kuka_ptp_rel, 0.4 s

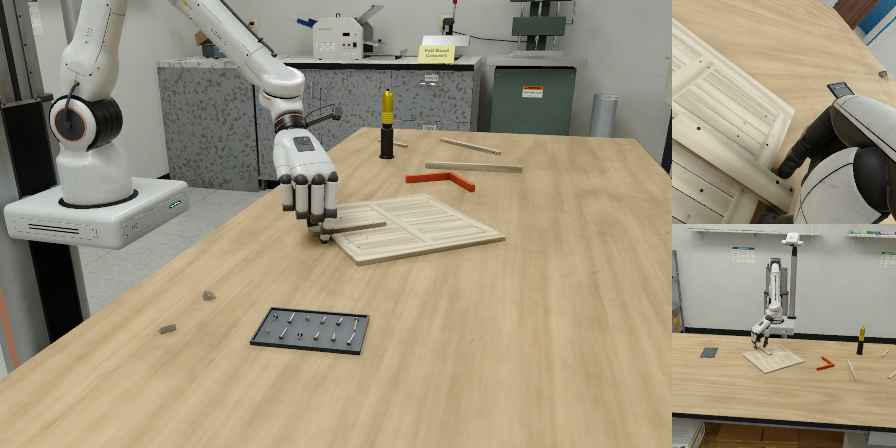R joints -7 14 121 -70 44 92, 604 -44 782, 1 -2 -100, 62 -78 2, 26, tips 22 34 176, 21 100 178, 9 61 105, -14 57 94, -30 56 84. Torso joints 380. Base. Camera 941 -1023 1167, -28 90 -34, 96 29 -1

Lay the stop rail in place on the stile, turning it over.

PTP_REL {A1 0.09, A2 -0.41, A3 -0.07, A4 0.42, A5 0.23, A6 -0.76}
GRIP(24.6)
SET_thumb({thumb_x -0.2, thumb_y 3.0, thumb_z -0.3})
